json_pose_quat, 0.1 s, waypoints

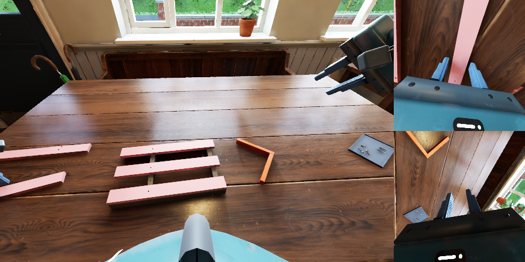R 450 -297 277, 63 12 -76, 56 61 56, 32. L 324 554 20, 0 0 -100, -94 -33 0, 48. Base. Head 0 42. Camera 113 0 431, 74 0 -67, 0 -100 0
{"right": {"position": [0.450, -0.297, 0.277], "rotation": [0.280, 0.396, 0.852, 0.199], "gripper": 0.032}, "left": {"position": [0.324, 0.554, 0.020], "rotation": [0.002, -0.816, 0.578, 0.000], "gripper": 0.048}, "base": [0.000, 0.000, 0.000], "head": [0.000, 0.732]}

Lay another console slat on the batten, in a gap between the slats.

{"right": {"rotation": [0.281, 0.394, 0.851, 0.201]}, "left": {"rotation": [0.002, -0.818, 0.575, 0.000], "gripper": 0.025}, "head": [0.000, 0.735]}
